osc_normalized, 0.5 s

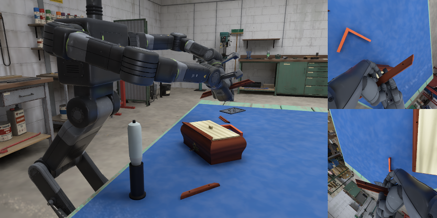R 537 192 243, 18 97 15, 19 12 -97, 8, tips 17 31 107, 18 62 108, 6 45 63, -10 43 56, -22 42 51. L 515 171 233, 23 -96 -18, -26 -24 94, 9, tips 17 -30 106, 18 -63 108, 6 -44 74, -10 -40 66, -22 -40 59. Base. Camera 639 -885 401, -35 91 -24, 93 36 -1

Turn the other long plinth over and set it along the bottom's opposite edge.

[0.000, 0.000, 0.000, 0.000, 0.000, 0.000, 1.00, 0.000, 0.000, 0.000, 0.000, 0.000, 0.000, 0.000, 0.000, 0.000, 0.000, 0.000, 0.000, 0.000, 0.000, 0.000, 0.000, 0.000, 0.000, 0.000, 0.000, 0.000, 1.00, 0.006, -0.008, -0.002, 0.004, 0.009, -0.005, 0.000, 0.000, -0.024, 0.000, 0.000, -0.026, 0.005, -0.003, -0.023, 0.000, 0.000, 0.000]
